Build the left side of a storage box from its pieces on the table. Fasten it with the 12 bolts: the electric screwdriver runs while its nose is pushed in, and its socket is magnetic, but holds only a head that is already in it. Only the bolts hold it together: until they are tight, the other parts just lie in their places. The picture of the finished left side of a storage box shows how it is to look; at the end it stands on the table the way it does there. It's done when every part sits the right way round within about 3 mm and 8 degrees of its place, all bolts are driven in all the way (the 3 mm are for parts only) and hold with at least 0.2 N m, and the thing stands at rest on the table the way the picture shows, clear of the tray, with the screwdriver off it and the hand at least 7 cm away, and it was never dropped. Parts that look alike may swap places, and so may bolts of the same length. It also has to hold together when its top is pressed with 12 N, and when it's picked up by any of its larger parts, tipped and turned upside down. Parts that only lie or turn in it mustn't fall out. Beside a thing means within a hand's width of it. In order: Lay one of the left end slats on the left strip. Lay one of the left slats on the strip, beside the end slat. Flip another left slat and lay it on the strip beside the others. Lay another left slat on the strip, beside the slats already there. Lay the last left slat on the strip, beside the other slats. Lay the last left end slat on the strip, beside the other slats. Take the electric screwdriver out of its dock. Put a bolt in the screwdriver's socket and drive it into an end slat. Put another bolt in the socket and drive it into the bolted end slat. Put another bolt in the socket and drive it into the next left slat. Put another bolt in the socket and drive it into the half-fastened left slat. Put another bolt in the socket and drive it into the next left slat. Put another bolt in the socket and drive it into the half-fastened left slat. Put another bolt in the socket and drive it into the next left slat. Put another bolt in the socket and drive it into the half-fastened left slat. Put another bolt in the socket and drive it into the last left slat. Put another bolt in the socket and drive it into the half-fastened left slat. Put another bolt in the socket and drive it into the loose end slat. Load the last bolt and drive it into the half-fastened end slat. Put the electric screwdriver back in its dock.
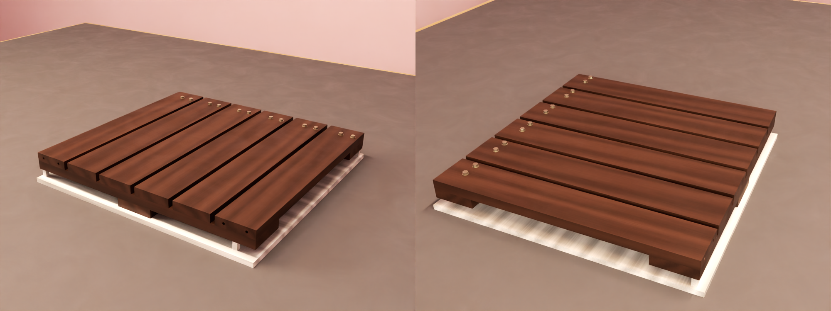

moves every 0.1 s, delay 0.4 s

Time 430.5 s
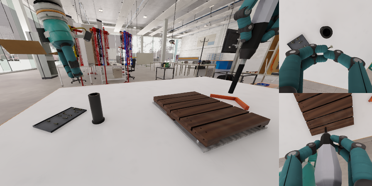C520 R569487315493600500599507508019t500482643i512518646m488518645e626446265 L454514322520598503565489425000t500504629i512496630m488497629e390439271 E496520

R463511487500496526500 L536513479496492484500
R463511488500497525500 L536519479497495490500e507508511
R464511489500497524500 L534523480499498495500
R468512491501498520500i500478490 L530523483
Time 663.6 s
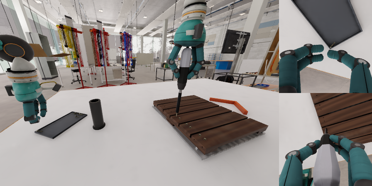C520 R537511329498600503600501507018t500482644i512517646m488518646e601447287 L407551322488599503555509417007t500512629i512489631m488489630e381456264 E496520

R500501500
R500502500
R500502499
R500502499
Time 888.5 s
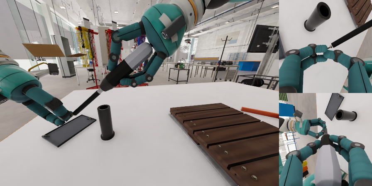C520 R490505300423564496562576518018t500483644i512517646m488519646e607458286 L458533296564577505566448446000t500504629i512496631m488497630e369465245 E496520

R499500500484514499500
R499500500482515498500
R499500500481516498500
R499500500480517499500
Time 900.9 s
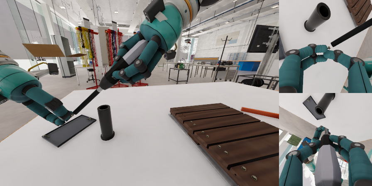C520 R490505302426567494547546424018t500482644i512517646m488519646e604452287 L458533296564576505566448446000t500504629i512496631m488497630e369464246 E496520

R502502499529475504500
R502502500522481503500
R501500500514488502500
R501500499507494501500
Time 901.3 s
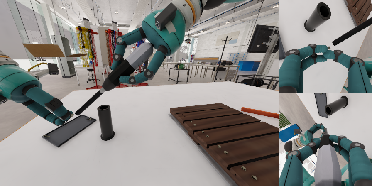C520 R491506302425566494564571472018t500482644i512517646m488519646e607457286 L458533296564577505566448446000t500504629i512496630m488497630e369464246 E496520

hold
R500499500
R500499500500500500500
hold
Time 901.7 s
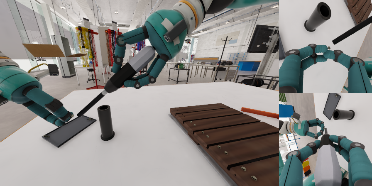C520 R492507302424564494563576516018t500482644i512517646m488519646e608461285 L458534296564577505566448446000t500504629i512496630m488497630e369465246 E496520

hold
R500499500
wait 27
R499499500i500476489
hold
R498498500
R496497500
R495497499
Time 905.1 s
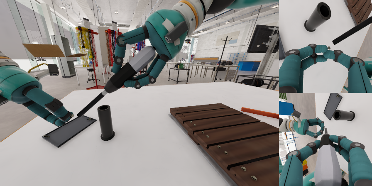C520 R492507301424564494563576518018t500482644i512517646m488519646e608462285 L458534296564577505566448446000t500504629i512496630m488497630e369465246 E496520

R496498499
R496499499 L500499500
R497499499
R498500500
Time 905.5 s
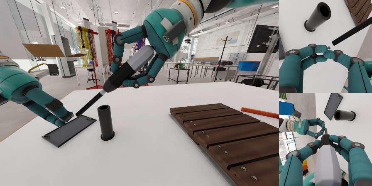C520 R491506301424564494563576519018t500482644i512517646m488519646e607461286 L458534296564577505566448446000t500504629i512496630m488497630e369465246 E496520

R498501500
R498501500499502500500
R499501500497503499500
R499501500493506499500
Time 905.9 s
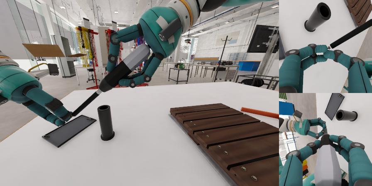C520 R489506301424564494563576519018t500482644i512517646m488519646e606461287 L458534296564577505566448446000t500504629i512496630m488497630e369465246 E496520

R499501500489509499500e498494501
R499501500485513499500
R499500500482516499500
R500500500481516499500
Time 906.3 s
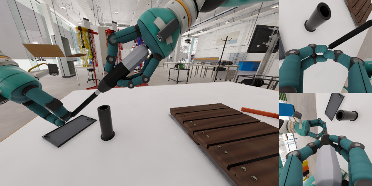C520 R488506301424565494563576516018t500482644i512517646m488519646e605461287 L458534296564577505566448446000t500504629i512496631m488497630e369465246 E496520

R500500500481516498500
R500500501480517498500
R500500500480517499500
R501500500480517499500
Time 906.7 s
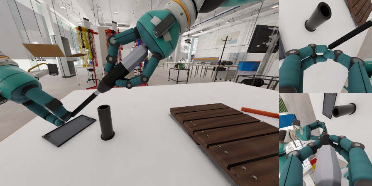C520 R488506301424564494565575487018t500483644i512517646m488519646e605459288 L458534296564577505566448446000t500504629i512496630m488497630e369464246 E496520

R501500499481517499500
R500500499483515499500
R500500500485512499500
R500500500489509499500
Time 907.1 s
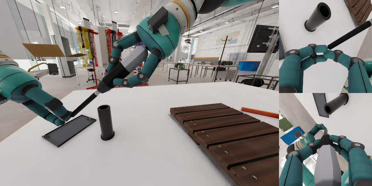C520 R488507301424565494558565451018t500483644i512517646m488519646e605457288 L458533297564576505566448446000t500504629i512496631m488497630e369464246 E496520

R500500500493506499500e498494500
R500499500497503500500
hold
R500500500
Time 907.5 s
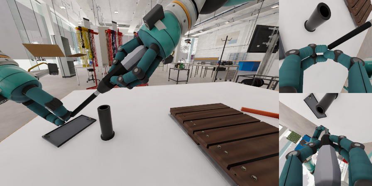C520 R489507301424565494545547424018t500482644i512517646m488519646e604455287 L458533297564576505566448446000t500504629i512496630m488497630e369464246 E496520

hold
hold
hold
hold
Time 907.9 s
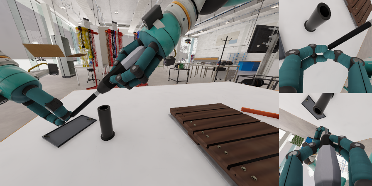C520 R489507301424565494541542419018t500482644i512517646m488519646e604453287 L458534297564576505566448446000t500504629i512496630m488497630e369465246 E496520

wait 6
L500501500
Lt500497498i500503498m500502499
Lt500501499i500499499m500498500
Lt500505500i500495500m500494500
Lt500506500m500494500
Lt500505501i500495501
hold
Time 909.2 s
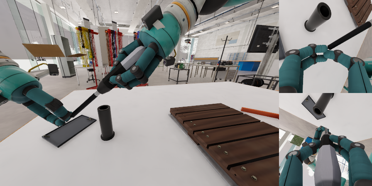C520 R489507301424565494541542419018t500482644i512517646m488519646e604453287 L458534297564576505566448446000t500504629i512496630m488497630e369465246 E496520

Lt500503500i500497500m500497500
hold
Lt500502500
Lt500502500i500499500m500498500
L500499499i500499500
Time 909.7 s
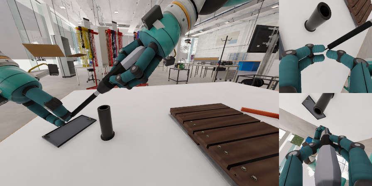C520 R488507301424565495541542419018t500482644i512517646m488519646e604453287 L458534296564577505566448446004t500511629i512490631m488491630e369465246 E496520

R501499500
R504497500 L498497500
R508494501500499499500 L496495500t500502500i500498500m500498500
R514493504503497497500 L494495503497497502500i500497500
R521492508506495494500 L491496507494494505500i500498500
R528492513509491490500 L489501514490487510500t500506500i500493500m500493500
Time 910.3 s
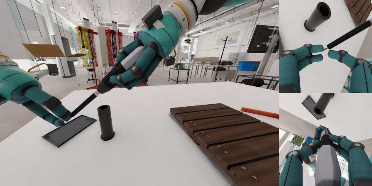C520 R489507301424565495541542419018t500482644i512517646m488519646e604453287 L458534296564577505566448446009t500514629i512488631m488488630e369465245 E496520

R532494517513488486500 L488508521485480516500t500502500i500499500m500498500
R536496519514485484500 L488514529481473520500t500509500i500491500m500491500
R539497521514484482500 L487518535480467524500t500503501i500496500m500496501
R539497521513482482500e499487497 L488519537483463527500t500509502i500491500m500491501
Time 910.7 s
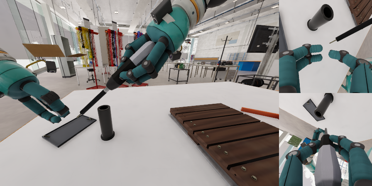C520 R495505303427568494547543423018t500482644i512517646m488519646e608452285 L456532298561579504570448451012t500515629i512486631m488486630e369463245 E496520

R539497521512481482500 L488519538486461528500t500505501i500495501m500495501
R539497520510481482500 L489518535490464526500t500507500i500493500m500493500e543500542
R539496520509480481500 L490517531494468524500t500501500i500498501m500498501
R538496520508480481500 L492513524497476519500t500506500i500494500m500494500
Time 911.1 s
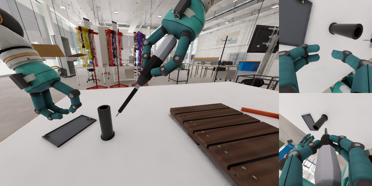C520 R510503311446584496571543444018t500482644i512517646m488519646e610448282 L450538309536593500593464495026t500522629i512479631m488479630e377463259 E496520

R537498519507480481500 L495510515499484513500t500508506i500487511m500487511
R532501517505482483500 L497504507500491507500t500513513i500488513m500488513
R526505514503485486500 L499501502t500511512
R518509510502489490500 Li500496505m500496505
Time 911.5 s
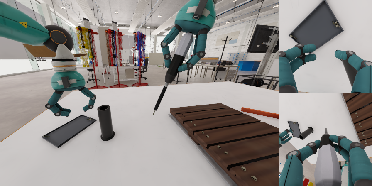C520 R528502320471596498593527474018t500482644i512517646m488519646e608444281 L444545324500600494588503548039t500528630i512473631m488473631e394463277 E496520

R511511506501494494500
R505510503501497497500e499500501 Li500498501
R501507501
R499503499 Lt500501500
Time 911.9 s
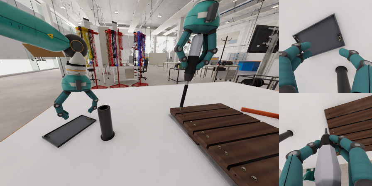C520 R543503327495600501600505501018t500482644i512516646m488519646e606443283 L442548328489599491578514561064t500541642i512460643m488459644e401465281 E496520

hold
R500500500
hold
L500501500
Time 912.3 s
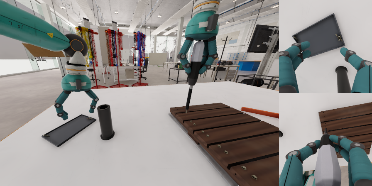C520 R545508333501600502600499508018t500482644i512516646m488519646e605443288 L442548332489599491578514561069t500543644i512457645m488457646e400465286 E496520

hold
hold
hold
hold
